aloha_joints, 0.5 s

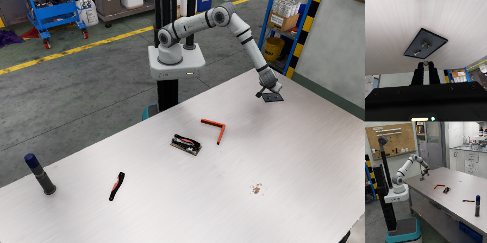R joints -44 53 83 55 56 61, 413 551 70, -43 51 -74, -80 -60 5, 11. Torso joints 455. Base. Camera 1509 -167 979, -70 13 -70, 16 99 2
[-0.769, 0.925, 1.450, 0.955, 0.970, 1.065, 0.10, 0.455, 0.000, 0.000, 0.000]

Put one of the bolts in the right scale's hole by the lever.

[-0.628, 0.835, 1.470, 0.645, 1.049, 1.298, 0.00, 0.455, 0.000, 0.000, 0.000]
